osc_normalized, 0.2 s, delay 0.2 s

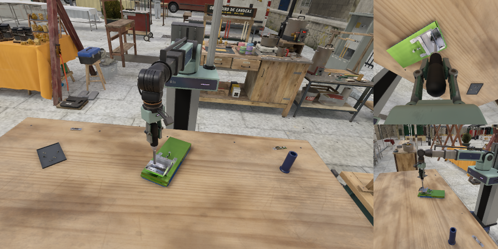R 696 -100 219, 2 2 -100, 70 -72 0, 32. Base. Camera 1270 -1 686, -82 3 -57, -1 100 8

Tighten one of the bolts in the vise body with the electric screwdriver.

[-0.001, 0.004, -0.003, 0.000, 0.000, 0.000, 1.00, 0.000, 0.000, 0.000]
